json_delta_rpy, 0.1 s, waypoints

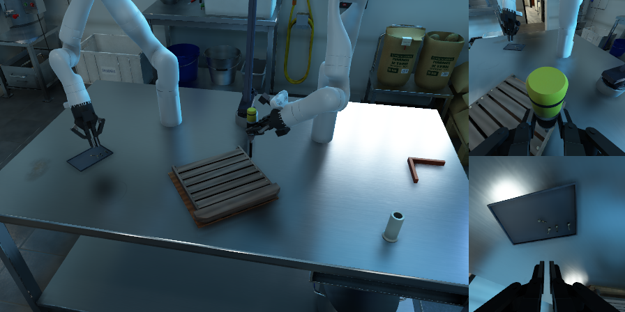R 379 -518 91, 29 29 -91, -75 66 -3, 8. L 330 79 192, -28 -76 -59, -94 35 0, 31. Camera 1415 218 914, -78 -15 -61, -19 98 0

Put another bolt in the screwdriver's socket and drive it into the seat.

{"right": {"position": {"x": -6.2, "y": -7.0, "z": -22.9}, "rotation": {"roll": -0.6, "pitch": 2.2, "yaw": -12.3}, "grip": 0.10}, "left": {"position": {"x": -0.1, "y": 0.2, "z": 1.4}, "rotation": {"roll": -0.1, "pitch": 0.0, "yaw": 0.0}, "grip": 0.00}}
